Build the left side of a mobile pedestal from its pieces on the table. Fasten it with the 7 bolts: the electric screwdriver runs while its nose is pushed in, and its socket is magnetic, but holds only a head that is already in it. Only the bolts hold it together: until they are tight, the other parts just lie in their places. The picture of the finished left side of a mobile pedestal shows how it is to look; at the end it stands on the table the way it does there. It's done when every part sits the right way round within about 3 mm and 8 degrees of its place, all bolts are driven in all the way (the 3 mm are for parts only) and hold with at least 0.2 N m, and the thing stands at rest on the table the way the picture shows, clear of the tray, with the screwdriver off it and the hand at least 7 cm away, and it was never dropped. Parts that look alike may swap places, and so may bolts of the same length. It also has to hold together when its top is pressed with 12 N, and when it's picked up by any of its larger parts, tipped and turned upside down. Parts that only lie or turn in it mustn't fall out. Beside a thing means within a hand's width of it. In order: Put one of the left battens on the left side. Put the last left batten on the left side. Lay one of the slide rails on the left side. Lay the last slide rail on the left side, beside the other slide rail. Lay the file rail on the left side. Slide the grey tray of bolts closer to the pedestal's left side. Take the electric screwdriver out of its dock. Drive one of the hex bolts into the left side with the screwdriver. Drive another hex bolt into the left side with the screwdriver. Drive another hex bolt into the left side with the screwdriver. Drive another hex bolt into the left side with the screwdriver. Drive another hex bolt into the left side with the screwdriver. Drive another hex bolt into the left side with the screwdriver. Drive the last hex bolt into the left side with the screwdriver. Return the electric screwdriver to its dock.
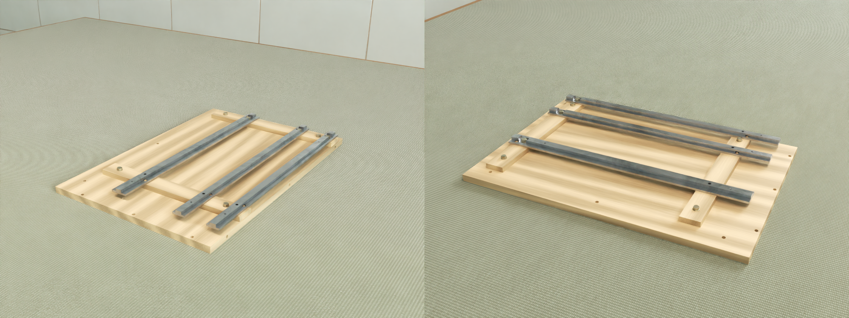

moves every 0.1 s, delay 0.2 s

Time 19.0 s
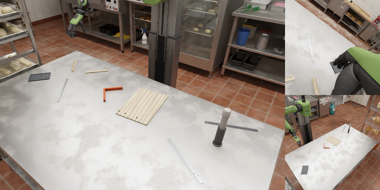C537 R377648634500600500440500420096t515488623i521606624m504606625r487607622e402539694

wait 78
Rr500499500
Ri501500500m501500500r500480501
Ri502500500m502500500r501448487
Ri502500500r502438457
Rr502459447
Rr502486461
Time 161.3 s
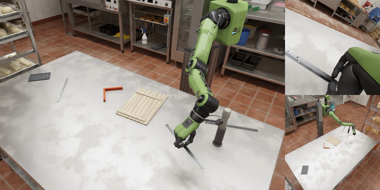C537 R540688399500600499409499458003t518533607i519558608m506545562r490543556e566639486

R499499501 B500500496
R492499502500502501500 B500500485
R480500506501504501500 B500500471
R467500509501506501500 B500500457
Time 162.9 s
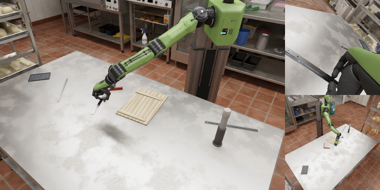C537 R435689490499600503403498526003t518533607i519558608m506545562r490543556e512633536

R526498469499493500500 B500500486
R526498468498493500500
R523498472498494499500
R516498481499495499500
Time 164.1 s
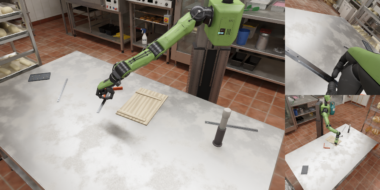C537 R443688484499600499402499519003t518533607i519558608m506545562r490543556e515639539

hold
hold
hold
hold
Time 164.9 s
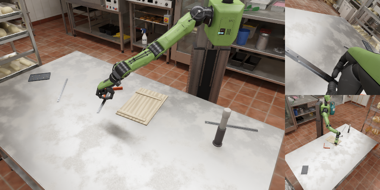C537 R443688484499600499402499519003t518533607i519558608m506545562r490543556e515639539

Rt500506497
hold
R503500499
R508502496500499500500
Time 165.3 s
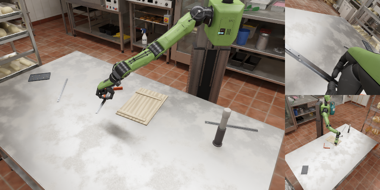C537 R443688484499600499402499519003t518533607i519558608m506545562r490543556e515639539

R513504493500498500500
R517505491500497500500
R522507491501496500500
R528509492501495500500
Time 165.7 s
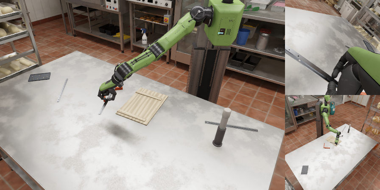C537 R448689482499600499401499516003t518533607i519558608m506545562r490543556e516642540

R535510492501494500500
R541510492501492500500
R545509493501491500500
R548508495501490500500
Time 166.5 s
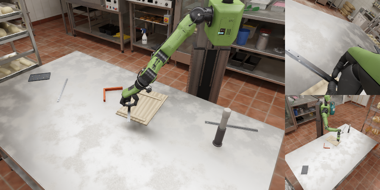C537 R481696479497600501400497493003t518533607i519558608m506545562r490543556e524659552

R540503518500489502500
R537504523499488502500
R534505529499487503500
R532506533499486503500
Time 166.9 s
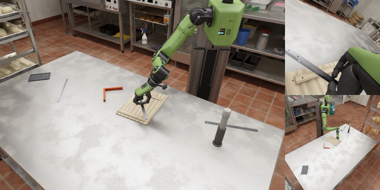C537 R498697486494600500403495477003t518533607i519558608m506545562r490543556e526664566

R530505533499486503500
R526504531498485503500
R523502529498485502500
R521501527499485502500
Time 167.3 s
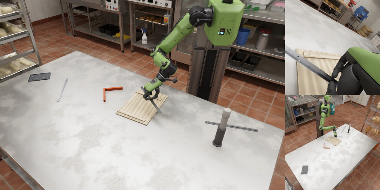C537 R510699500490599496410489458003t518533607i519558608m506545562r490543556e523662585

R518499522499485501500
R516499519499485501500
R514500515500485500500
R511501511500485500500
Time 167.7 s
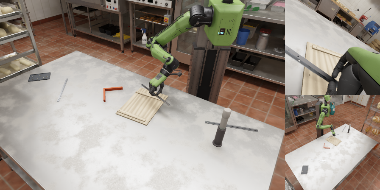C537 R517698509488599491422485439003t518533607i519558608m506545562r490543556e515650599

R508501506500485500500
R506500502501484500500
R503500499501485500500
R501501497501485500500
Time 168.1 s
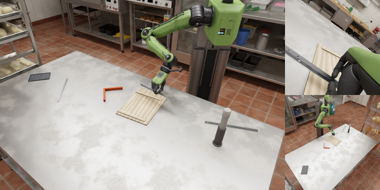C537 R520698512490599489437485424003t518533607i519558608m506545562r490543556e506635600

R499501494501485500500
R498501492502485500500
R497501490502485500500
R496501488502485500500
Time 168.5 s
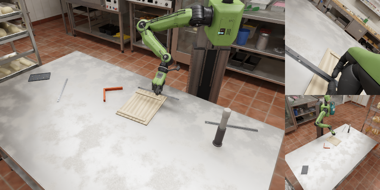C537 R520699510492599489455487412003t518533607i519558608m506545562r490543556e499620593

R495501487503485499500
R494500486503485499500
R493500485503485500500
R492499485503485500500
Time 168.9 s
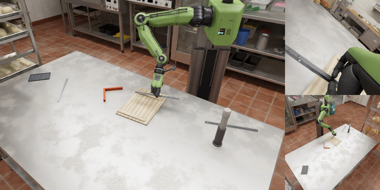C537 R518699504495600491476491403003t518533607i519558608m506545562r490543556e495607581

R491500487504485500500
R490500488504486499500
R488500490503486499500
R486499492502485500500
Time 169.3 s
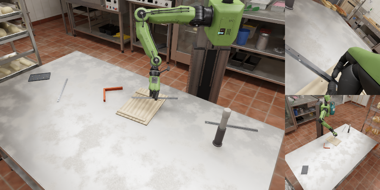C537 R514699499497600496497496400003t518533607i519558608m506545562r490543556e495598570

R484498494502485500500
R483498496502485500500
R482498498501485500500
R481498501500485500500
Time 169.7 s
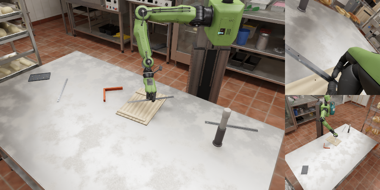C537 R508699496498600498519499402003t518533607i519558608m506545562r490543556e495594565

R482497504499485500500
R483497506500485500500
R485497507500485501500
R487497509500485501500
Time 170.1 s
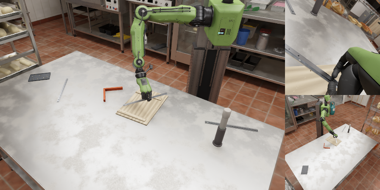C537 R500698498499600498540498408003t518533607i519558608m506545562r490543556e495595566

R488497511500485500500
R488497512500485500500
R488496511499485501500
R489496511499485501500
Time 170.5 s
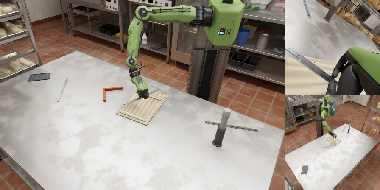C537 R495697502499600497559498419003t518533607i519558608m506545562r490543556e496595565

R490495512500486501500
R491495512500486500500
R491494511500486500500
R491495509501488500500
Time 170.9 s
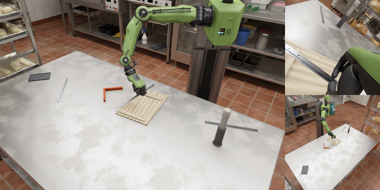C537 R490695507499600495575498434003t518533607i519558608m506545562r490543556e496595564

R492495508501490501500
R494496507500491501500
R496497506500493500500
R497497505500495500500
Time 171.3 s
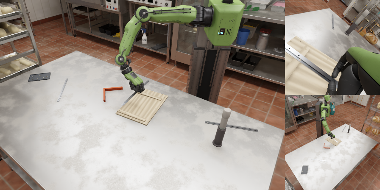C537 R487694510499600495585498447003t518533607i519558608m506545562r490543556e496594561

R498498503500497500500
hold
hold
hold
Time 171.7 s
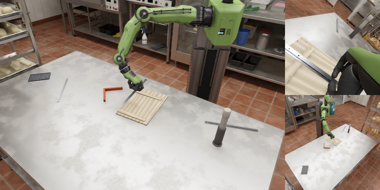C537 R486693512500600495587498451003t518533607i519558608m506545562r490543556e496595561

hold
hold
hold
hold
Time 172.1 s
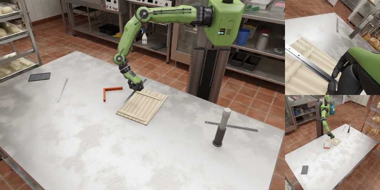C537 R486693512499600495587498451003t518533607i519558608m506545562r490543556e496594561

R500501500
R500506500e500507499
R501515500500499500500e500515499
R500522500e500523499
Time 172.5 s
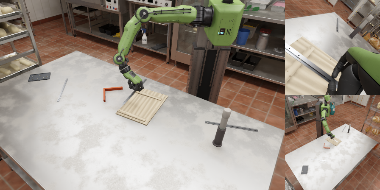C537 R486694512499600495587498451003t518533607i519558608m506545562r490543556e496595561

R500524499e500525499
R500522499e500523500
R500516500e500518500
R500507500
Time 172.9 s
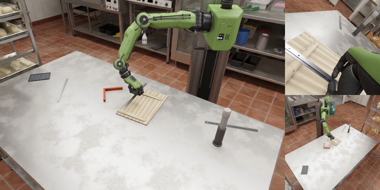C537 R486704512499600495588498452003t518533607i519558608m506545562r490543556e496605560

hold
hold
hold
R500500500
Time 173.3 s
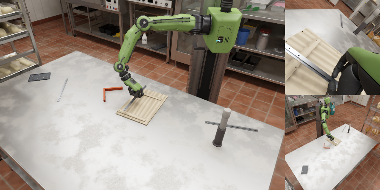C537 R486706512499600495588498452003t518533607i519558608m506545562r490543556e496607560

hold
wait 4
R500501500
R500502500499500501500t500505497
R500503500498500502500
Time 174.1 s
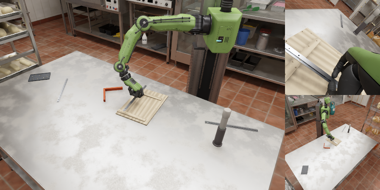C537 R486706512499600495588498452003t518533607i519558608m506545562r490543556e496607560

R501504500497500502500
R501504500497500502500
R500504500497500502500
R499504499497500502500
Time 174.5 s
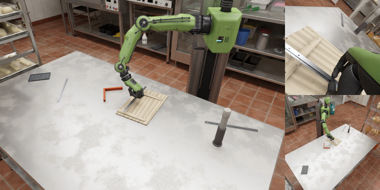C537 R486707512497600492588499452003t518533607i519558608m506545562r490543556e496607562

R500503499
R500501500499500501500
R500500500
hold
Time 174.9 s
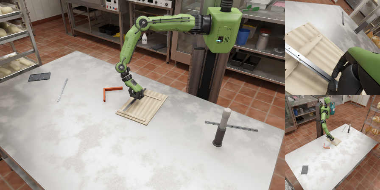C537 R486709511494599489588500452003t518533607i519558608m506545562r490543556e496608563

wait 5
R500500500
R500502500
R500507500e500508501
R500509500
R500507499
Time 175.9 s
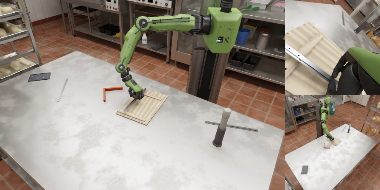C537 R486710512494599489588500452003t518533607i519558608m506545562r490543556e496609563

hold
hold
hold
hold
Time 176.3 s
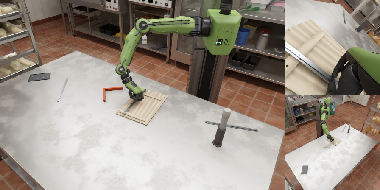C537 R486712511494599489588500452003t518533607i519558608m506545562r490543556e496611563

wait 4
R500499500
R500495500
R500491500
R501491500
hold
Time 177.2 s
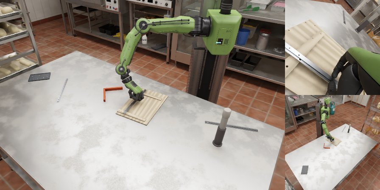C537 R486711511494599489588500452003t518533607i519558608m506545562r490543556e496610563

hold
hold
R500499500
hold
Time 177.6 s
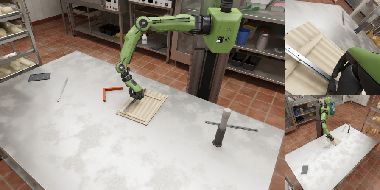C537 R486709511494599489588500452003t518533607i519558608m506545562r490543556e496609563

R500499500
hold
R500500500499501500500
R501501501498501500500
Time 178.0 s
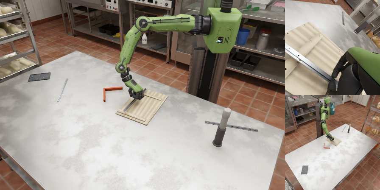C537 R486709511494599489588500452003t518533607i519558608m506545562r490543556e496609563

R502502501
R502502501498500500500
R501501500
R500501500499500500500
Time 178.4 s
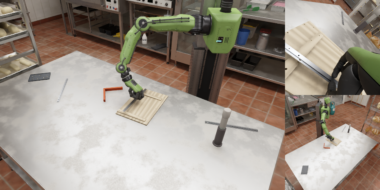C537 R486710512494599487587499451003t518533607i519558608m506545562r490543556e495609565

hold
hold
R500499499500500500500
hold
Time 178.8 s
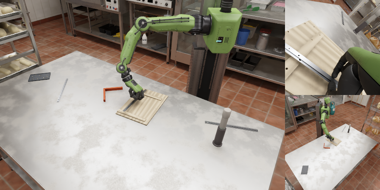C537 R486710512494599485587498451003t518533607i519558608m506545562r490543556e495610566

hold
R501500500
hold
R500502500
R500503500
hold
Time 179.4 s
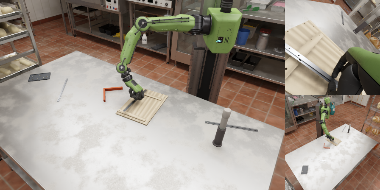C537 R486710511494599485587498451003t518533607i519558608m506545562r490543556e495610566

hold
hold
R500500500
hold
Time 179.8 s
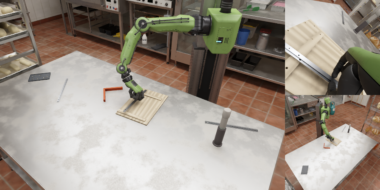C537 R486711512494599485587498451003t518533607i519558608m506545562r490543556e495610566

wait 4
R500501500
R500504500
R500505500
R500503499
hold
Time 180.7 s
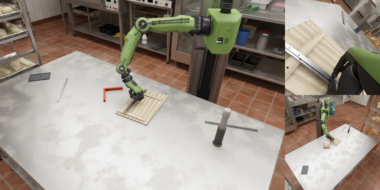C537 R486712512494599485587498451003t518533607i519558608m506545562r490543556e495612566

Rt501507497i501494497
Ri500496499
Rt500504499
hold
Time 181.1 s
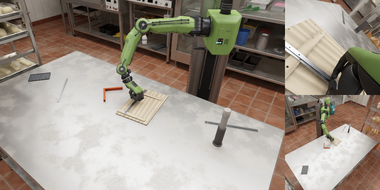C537 R486712511494599485587498451000t518536605i519554605m506545563r490543556e495612565

Ri500498500
Rt500502499i500499501m500500501r500500501
Rt500501500i500501502m500500503r500499502
Rm500499504r500499503
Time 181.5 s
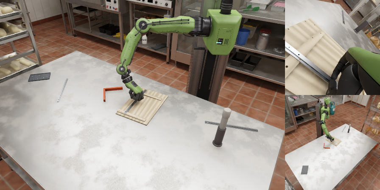C537 R486712511494599485587498451000t518537606i520552605m507545562r490543556e495612565

Ri499502502m500499504r500499504
R501501501501500500500t499500500m500499504r500499504
R500500501501500499500m499500504r500499503
R500500501501500499500r500499503
